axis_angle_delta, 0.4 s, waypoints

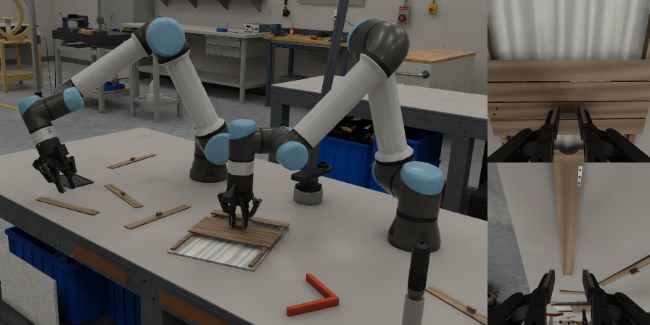R 612 -525 78, -11 48 -87, -97 -23 0, 42. L 383 19 46, 1 -1 -100, 33 -95 1, 28. Camera 1555 1042 698, -72 -62 -29, -66 75 3

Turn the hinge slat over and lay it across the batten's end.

right position: 0.2 -0.2 -4.1
left position: 0.0 0.0 0.1; rotation: 0.96 0.20 -0.18 0.1
